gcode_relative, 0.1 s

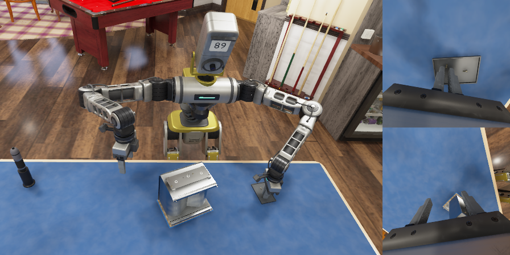R 404 -352 1023, 1 0 -100, -95 30 0, 72. L 422 269 786, 0 0 -100, -99 15 0, 10. Base. Camera 1084 -290 1759, -75 18 -63, 15 98 11

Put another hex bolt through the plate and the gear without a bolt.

T1 G91 G1 X0.0 Y0.0 Z0.0 A0.0 B0.0 C0.0 S71.2
T2 G91 G1 X0.3 Y0.0 Z-2.9 A0.0 B0.0 C0.0 S9.9
